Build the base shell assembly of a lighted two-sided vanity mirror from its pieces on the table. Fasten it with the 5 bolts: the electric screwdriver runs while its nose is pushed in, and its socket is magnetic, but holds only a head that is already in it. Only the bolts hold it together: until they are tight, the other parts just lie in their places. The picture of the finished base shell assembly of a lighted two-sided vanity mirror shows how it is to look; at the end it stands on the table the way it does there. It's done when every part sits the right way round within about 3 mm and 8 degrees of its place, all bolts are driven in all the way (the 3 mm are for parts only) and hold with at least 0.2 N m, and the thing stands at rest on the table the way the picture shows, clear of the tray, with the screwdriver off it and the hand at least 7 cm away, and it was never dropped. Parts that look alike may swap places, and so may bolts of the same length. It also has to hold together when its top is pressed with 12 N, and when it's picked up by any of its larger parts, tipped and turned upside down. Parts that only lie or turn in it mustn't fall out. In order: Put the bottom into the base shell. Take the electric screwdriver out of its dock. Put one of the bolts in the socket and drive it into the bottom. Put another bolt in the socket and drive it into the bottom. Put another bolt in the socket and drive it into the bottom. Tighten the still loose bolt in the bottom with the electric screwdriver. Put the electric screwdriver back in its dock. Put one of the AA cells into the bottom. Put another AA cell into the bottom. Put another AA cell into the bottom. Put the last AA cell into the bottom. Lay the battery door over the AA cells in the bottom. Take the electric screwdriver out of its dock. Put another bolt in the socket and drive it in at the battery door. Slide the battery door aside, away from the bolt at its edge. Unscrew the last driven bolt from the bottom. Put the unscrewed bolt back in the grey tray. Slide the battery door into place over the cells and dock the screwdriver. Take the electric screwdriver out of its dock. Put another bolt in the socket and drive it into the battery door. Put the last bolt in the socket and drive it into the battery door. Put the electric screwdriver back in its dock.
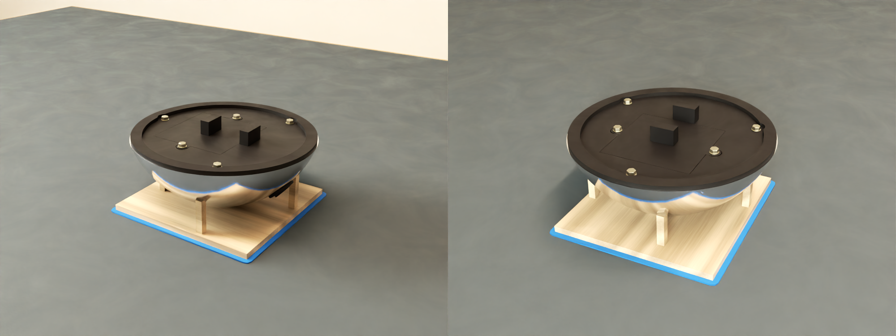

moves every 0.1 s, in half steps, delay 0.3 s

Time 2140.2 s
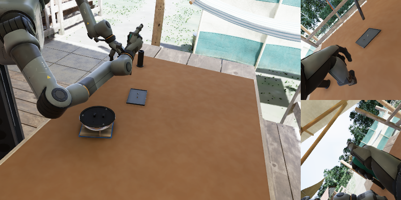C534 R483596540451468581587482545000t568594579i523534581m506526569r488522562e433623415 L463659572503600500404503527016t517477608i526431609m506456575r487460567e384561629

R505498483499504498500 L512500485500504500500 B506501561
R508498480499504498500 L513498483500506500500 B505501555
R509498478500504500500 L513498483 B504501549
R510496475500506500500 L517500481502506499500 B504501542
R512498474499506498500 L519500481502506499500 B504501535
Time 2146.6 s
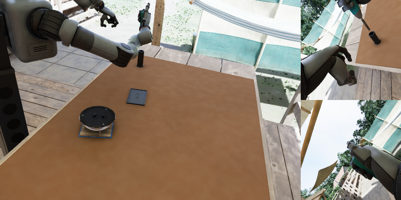C534 R489594631426470560566480572000t568594579i523534581m506526569r488522562e476612499 L441627635495598518410503456017t517477608i526431609m506456575r487460567e339544627

hold
hold
hold
hold
hold
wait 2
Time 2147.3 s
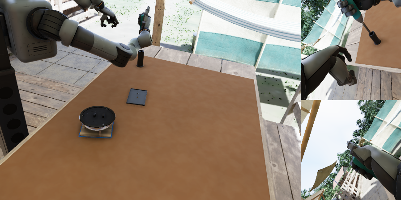C534 R489598632426470560567480572000t568594579i523534581m506526569r488522562e475613501 L442627635495598518410504457017t517477608i526431609m506456575r487460567e339544627

hold
hold
hold
R499498498499498498500
hold
R498496501499500498500
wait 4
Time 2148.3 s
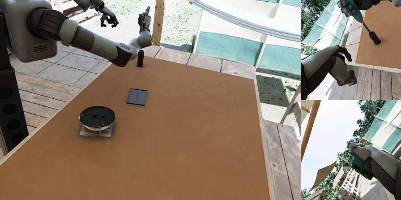C534 R489598632426470560566480572000t568594579i523534581m506526569r488522562e475613501 L442627635495598518410504457017t517477608i526431609m506456575r487460567e339544627

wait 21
R499500498499500498500
R496506495500500494500
R496508495501500491500
R499504496
hold
hold
hold
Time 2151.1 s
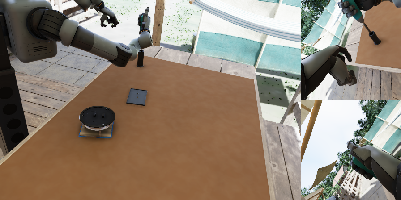C534 R489600631425472559565477572000t568594579i523534581m506526569r488522562e475613501 L442627635495598518410504457017t517477608i526431609m506456575r487460567e339544627

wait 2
R497502499
R497506499
R498510501
R500510500
R499510498
R497508499
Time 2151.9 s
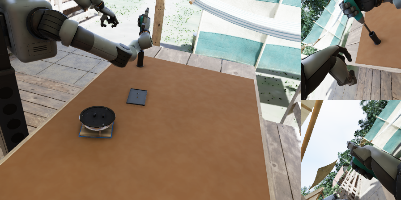C534 R489601631425472559565477572000t568594579i523534581m506526569r488522562e474614501 L442627635495598518410504457017t517477608i526431609m506456575r487460567e339544627

R498508501
R498508501
R499506498
hold
hold
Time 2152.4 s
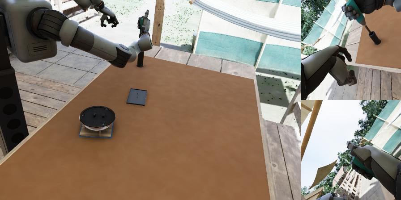C534 R489604631425472559565477572000t568594579i523534581m506526569r488522562e474615502 L442627635495598518410504457017t517477608i526431609m506456575r487460567e339544627

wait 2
R498498501
R498518501
R498544501
R498562501
R500566500
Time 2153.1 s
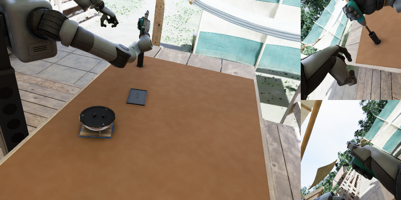C534 R489606631424472559565477572000t568594579i523534581m506526569r488522562e473615502 L441627635495598518410504457017t517477608i526431609m506456575r487460567e339544627

R497558499
R497546499
R497528499 L497498499
R500510500
hold
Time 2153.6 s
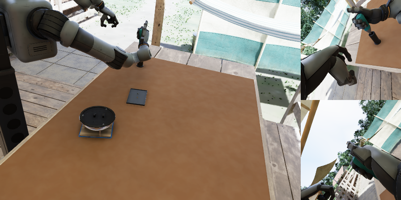C534 R489621631425472559565477572000t568594579i523534581m506526569r488522562e469619506 L442627635495598518410504457017t517477608i526431609m506456575r487460567e339544627

hold
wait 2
R499500498
R500504500
R498508501
R498508501
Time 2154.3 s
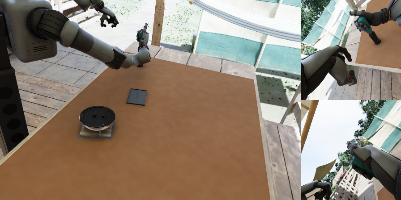C534 R489624631425472559565477572000t568594579i523534581m506526569r488522562e468620508 L441627635495598518410504457017t517477608i526431609m506456575r487460567e339544627

R500508500
R499508498
R499508498
R500508500
R498508501
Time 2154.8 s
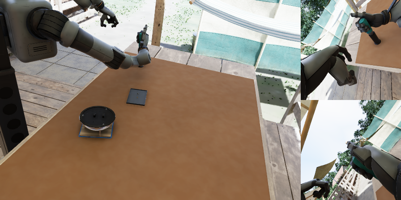C534 R489627631425472559565477572000t568594579i523534581m506526569r488522562e467621510 L441627635495598518410504457017t517477608i526431609m506456575r487460567e339544627

R500498500
R500498500
hold
Ri500499497
hold
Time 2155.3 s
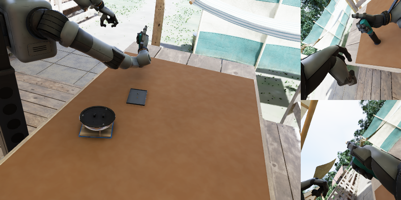C534 R489628631424473560565477572000t568594579i523534581m506526569r488522562e466621510 L441627635495598518410504457017t517477608i526431609m506456575r487460567e339544627

hold
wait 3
Rt499501501m500500496
Ri500504503m500504506r500505505
Rt499501501i502521517m500521527r499519527
Rt496502500i503538521m500547538r497543540
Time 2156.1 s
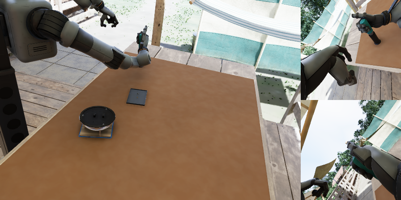C534 R489628631425473560565477572000t568594579i523534581m506526569r488522562e466621510 L441627635495598518410504457017t517477608i526431609m506456575r487460567e339544627

Rt497502500i503538516m500551532r496547533
Rt499500500i502528508r497537517
Rt498501500i501512503m500515504r499517505
Rt499500500i501506501m500508501r499510502
Rt498501500
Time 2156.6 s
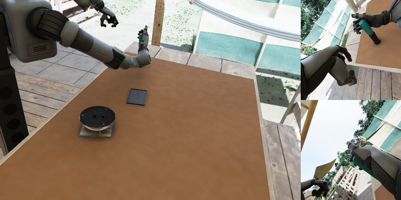C534 R489628631424473560565477572000t568595580i527575604m506577610r485569604e466621510 L441627635495598518410504457017t517477608i526431609m506456575r487460567e339544627

hold
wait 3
R496500501501500502500
Rt500500499
Rt501499500i500503502
Rt502498501i502518507m500510505r500504503
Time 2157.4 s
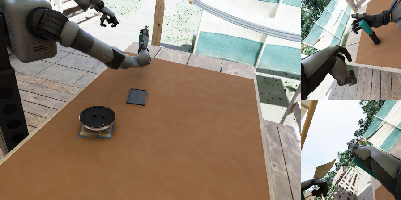C534 R489628631424473560565477572000t566595579i527581605m506585611r484579606e466621510 L441627635495598518410504457017t517477608i526431609m506456575r487460567e339544627

Rt504496503i504543503m500536508r498522508
Rt504495504i505553491m500558496r496548503
Rt502495505i504542483m500555483r495557489
Rt502495504m500533481r496544479
Ri501508492
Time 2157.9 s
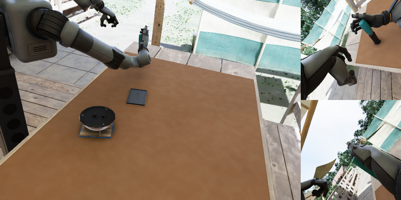C534 R489628631425473560565477572000t568594580i529602613m506598618r484586610e466621510 L441627635495598518410504457017t517477608i526431609m506456575r487460567e339544627

Rt501497502i501504495m500506494
Rt501498502r500502497
Rr500501499
hold
hold
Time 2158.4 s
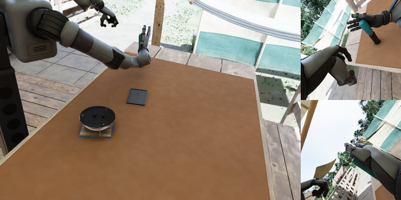C534 R489628631425472560565477572046t571587586i534645594m506655599r478647594e466621510 L441627635495598518410504457017t517477608i526431609m506456575r487460567e339544627

Rt499501500
hold
Rt498502499
hold
Rt498502499
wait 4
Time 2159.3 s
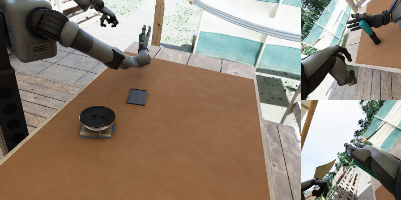C534 R489628631425473560565477572048t571587586i534646592m506657597r478648593e466621510 L441627635495598518410504457017t517477608i526431609m506456575r487460567e339544627

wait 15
Rt500500501
hold
hold
R499502503t497502500
Rt499501500
Rt499501500
Rt499501500
hold
Rt494504498
hold
Rt496502499
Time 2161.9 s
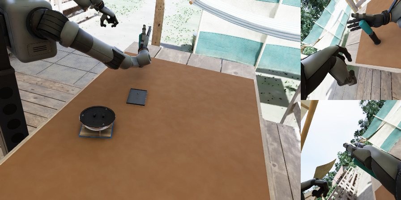C534 R489627631425473560565477572049t573586587i534646592m506657597r478648593e466621510 L441626635495598518410504457017t517477608i526431609m506456575r487460567e339544627

Rt500499500
Rt501499500
Rt501499500
Rt501499500
Rt502499501
Rt502499501
Rt502499501
Rt499501500
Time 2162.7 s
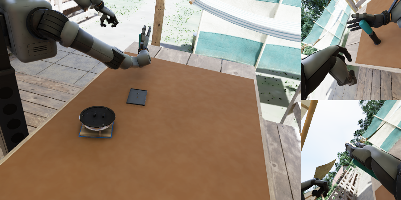C534 R489628631425472560565477572048t571587586i534646592m506657597r478648593e466621510 L441627635495598518410504457017t517477608i526431609m506456575r487460567e339544627

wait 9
Rt498502500
hold
hold
Rt499501500
hold
hold
hold
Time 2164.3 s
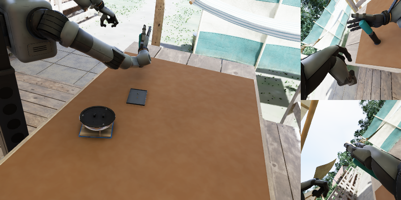C534 R489627631424473560565477572048t572586587i534646592m506657597r478648593e466621510 L441626635495598518410504457017t517477608i526431609m506456575r487460567e339544627

Rt497502499
hold
Rt497502499
Rt498501499
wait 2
Rt499501500
Rt498501500
Rt499501500
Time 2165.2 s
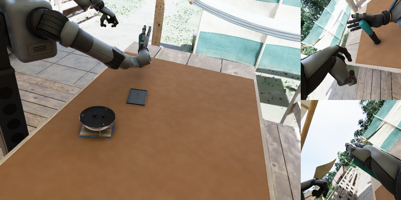C534 R489628631425473560565477572046t569589585i534646592m506657597r478648593e466621510 L441627635495598518410504457017t517477608i526431609m506456575r487460567e339544627

Rt500500501
R500500500t502498501
R505500496
R508502493t502498501
R509500490
R520498480
R538496465
R550494455
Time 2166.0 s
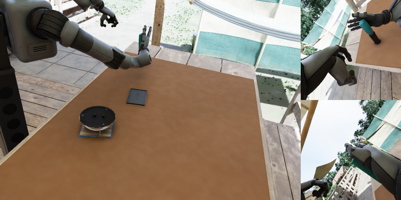C534 R490628630424472559565477572048t570587586i534646592m506657597r478648593e466621510 L441627635495598518410504457017t517477608i526431609m506456575r487460567e339544627

R552492454
R552490454
R550490455
R545486454496502499500
R543476453490508501500
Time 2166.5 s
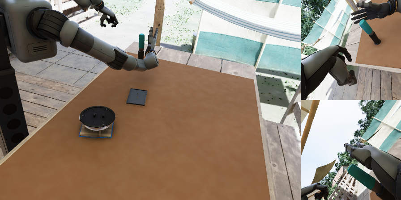C534 R501626620425472560565477572048t571586587i534646592m506657597r478648593e470619505 L441627635495598518410504457017t517477608i526431609m506456575r487460567e339544627

R536480451484514502500
R524496453479518501500
R509512461477520502500
R499524473475520502500
R492530484477518502500
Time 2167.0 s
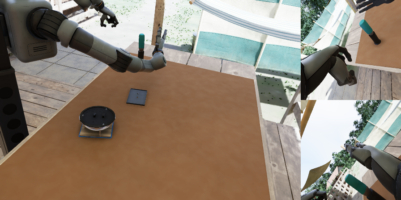C534 R513623608430478568571484569048t571586587i534646592m506657597r478648593e476615491 L441627635495598518410504457017t517477608i526431609m506456575r487460567e339544627

R487532494480516503500
R480530505484514502500
R477526513485512501500
R478522516489508500500
R481516519494506500500
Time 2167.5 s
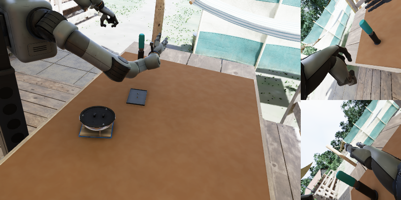C534 R513630603443492582582499557048t571586587i534646592m506657597r478648593e475617473 L441627635495598518410504457017t517477608i526431609m506456575r487460567e339544627

R488508515496504501500
hold
hold
hold
hold
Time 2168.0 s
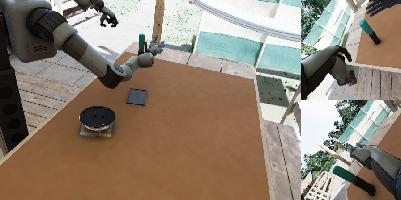C534 R508635607448498586585504552048t571586587i534646592m506657597r478648593e470625473 L441627635495598518410504457017t517477608i526431609m506456575r487460567e339544627

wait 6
R498500501
hold
hold
hold
R496500506
R476500528
R458500549
R449500559
R451500558
